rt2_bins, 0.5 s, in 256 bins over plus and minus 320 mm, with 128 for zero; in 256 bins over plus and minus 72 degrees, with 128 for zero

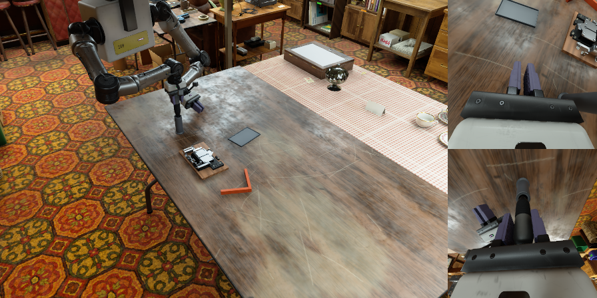R 424 -16 201, -3 1 -100, -27 -96 0, 32. L 433 127 84, 89 8 -45, 9 -100 0, 10. Base. Camera 1646 -971 1083, -54 57 -62, 74 68 -2

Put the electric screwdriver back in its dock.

0 128 128 123 128 128 128 255 128 128 128 128 128 128 228 128 128 128
